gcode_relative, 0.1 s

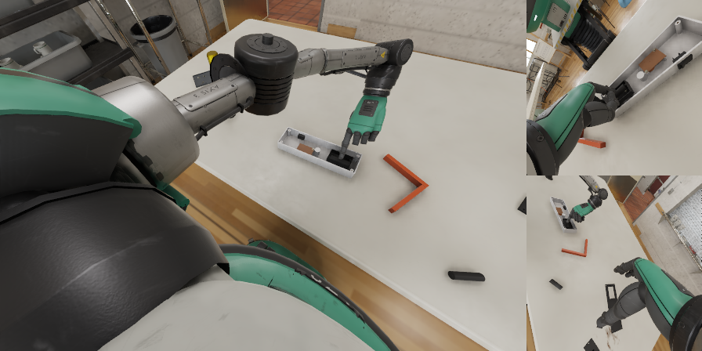R 404 -408 317, 0 0 -100, 76 65 0, 96, tips 15 -12 123, 21 102 125, 4 106 125, -13 106 121, -28 105 102. L 541 47 51, 7 -17 -98, 100 6 6, 0, tips 32 -78 94, 28 -106 124, 5 -40 64, -10 -38 59, -22 -37 54. Base. Head 35 54. Camera 122 42 492, 35 34 -87, 57 -82 -9

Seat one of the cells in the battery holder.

T2 G91 G1 X0.4 Y-0.8 Z-1.3
